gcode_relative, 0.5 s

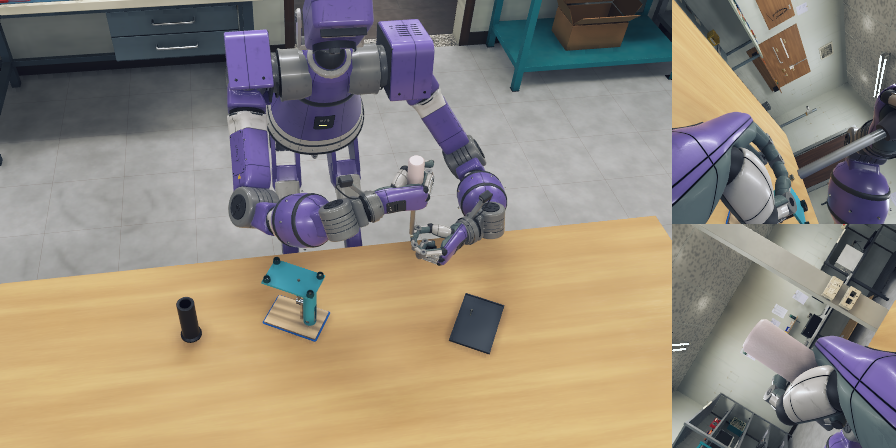R 440 147 390, -80 59 14, 60 80 5, 0, tips 35 63 103, 20 37 69, 5 36 69, -9 32 63. L 479 120 207, -24 -96 12, -96 25 9, 0, tips 19 -41 106, 20 -53 107, 7 -45 63, -10 -43 56. Base. Camera 1502 -246 1362, -68 13 -72, 17 99 3

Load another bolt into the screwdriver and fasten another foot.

T2 G91 G1 X0.7 Y-0.2 Z5.5
